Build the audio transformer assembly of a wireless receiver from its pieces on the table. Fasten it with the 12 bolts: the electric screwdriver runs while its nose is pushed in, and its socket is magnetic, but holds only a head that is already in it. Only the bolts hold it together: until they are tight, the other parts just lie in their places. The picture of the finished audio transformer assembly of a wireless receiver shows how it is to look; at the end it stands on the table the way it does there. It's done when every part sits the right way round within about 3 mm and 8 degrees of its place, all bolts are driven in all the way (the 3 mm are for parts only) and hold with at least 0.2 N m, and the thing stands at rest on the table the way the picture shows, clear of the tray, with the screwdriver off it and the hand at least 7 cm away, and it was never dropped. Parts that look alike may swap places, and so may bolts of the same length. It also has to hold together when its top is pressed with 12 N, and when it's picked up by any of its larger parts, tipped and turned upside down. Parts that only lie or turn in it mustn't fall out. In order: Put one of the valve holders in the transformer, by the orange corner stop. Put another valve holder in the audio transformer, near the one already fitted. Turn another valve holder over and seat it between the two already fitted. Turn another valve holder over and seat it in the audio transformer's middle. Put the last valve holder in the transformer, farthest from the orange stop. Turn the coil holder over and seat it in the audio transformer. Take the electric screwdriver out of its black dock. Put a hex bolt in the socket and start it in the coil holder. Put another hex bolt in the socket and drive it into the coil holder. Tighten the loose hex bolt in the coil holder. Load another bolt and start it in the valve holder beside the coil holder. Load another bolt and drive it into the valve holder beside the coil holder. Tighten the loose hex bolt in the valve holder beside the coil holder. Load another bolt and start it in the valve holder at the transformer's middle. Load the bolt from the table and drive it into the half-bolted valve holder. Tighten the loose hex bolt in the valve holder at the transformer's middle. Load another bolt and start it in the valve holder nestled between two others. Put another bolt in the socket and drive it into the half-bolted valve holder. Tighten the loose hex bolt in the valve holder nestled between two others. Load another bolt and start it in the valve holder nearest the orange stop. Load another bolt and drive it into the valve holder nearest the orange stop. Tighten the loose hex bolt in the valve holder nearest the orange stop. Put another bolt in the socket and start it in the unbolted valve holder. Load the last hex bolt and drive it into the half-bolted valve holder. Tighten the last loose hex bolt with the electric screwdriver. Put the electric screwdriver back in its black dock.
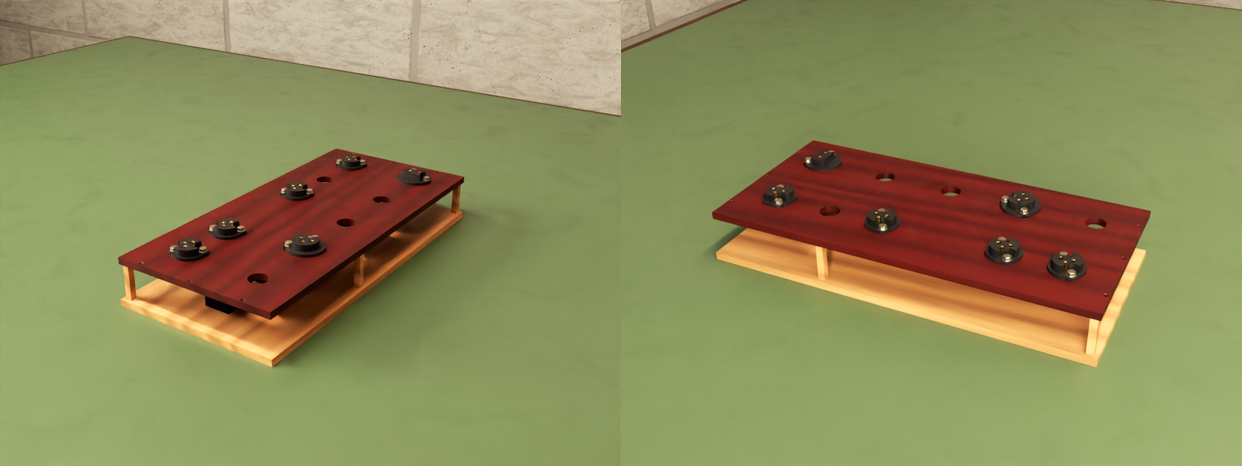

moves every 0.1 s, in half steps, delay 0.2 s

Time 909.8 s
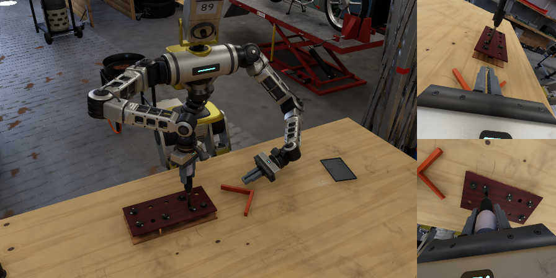C534 R479716515500600501442501418034e410653534 L527737536414532460455490589006e587710629

L473490487489502505500
L487494496494500501500
L494494501
R496506502 L497494504498500501500
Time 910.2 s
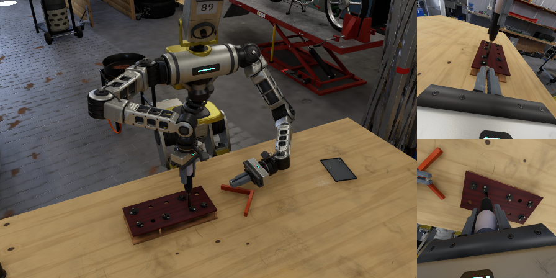C534 R480716514500600502442501418034e410653534 L517735530411520459458499591006e578714623

hold
hold
hold
hold
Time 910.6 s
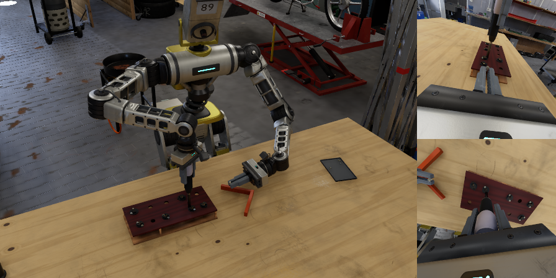C534 R479716514500600502442501418034e410653534 L516735529411519459458500591006e577715623

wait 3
R497498504497498499500
R497490504497496499500
R497486504497494499500
R497486504497492499500
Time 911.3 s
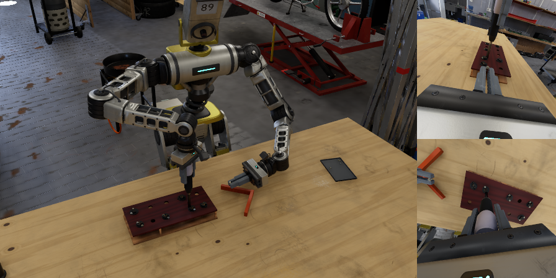C534 R479716514500600502443501418034e410653534 L516735529411519459458500591006e577715623

R497478504499494498500
R496472502
R497472504
R499472503
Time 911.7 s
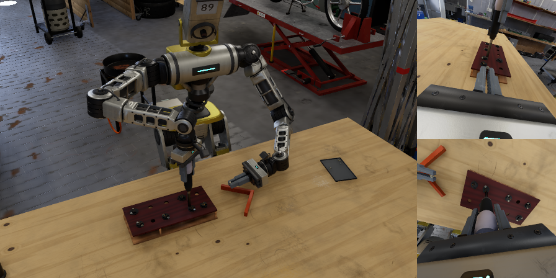C534 R479713514501600501447501415034e410653534 L516735529411519459458500591006e577715623

R508478498498502501500
R517486494498506501500
R519498493500508500500
R514506493499508498500
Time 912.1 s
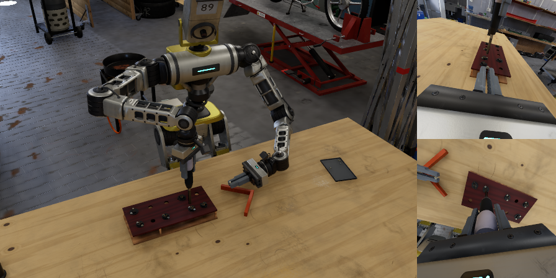C534 R481710514500600501446501416034e410651534 L516735529411519459458500591006e577715623

R509506496
R504500498
hold
R499494503
